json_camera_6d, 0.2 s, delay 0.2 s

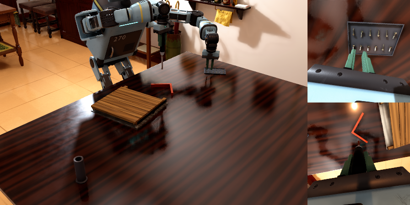R 51 -354 1883, 0 87 49, -67 37 -65, 30. L 386 -241 2172, 0 87 50, 95 16 -28, 19. Base. Camera 920, 0 -87 -50
{"right": {"position": [0.051, -0.354, 1.883], "rotation": [0.745, 0.328, -0.580, -0.667, 0.369, -0.648], "gripper": 0.030}, "left": {"position": [0.386, -0.241, 2.172], "rotation": [0.320, -0.473, 0.821, 0.947, 0.160, -0.277], "gripper": 0.019}, "base": [0.000, 0.000, 0.000]}

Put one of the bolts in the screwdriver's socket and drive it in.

{"right": {"position": [0.053, -0.358, 1.884], "rotation": [0.737, 0.329, -0.591, -0.676, 0.365, -0.640], "gripper": 0.000}, "left": {"position": [0.387, -0.233, 2.178], "rotation": [0.312, -0.478, 0.821, 0.950, 0.152, -0.272], "gripper": 0.010}, "base": [0.000, 0.000, 0.000]}
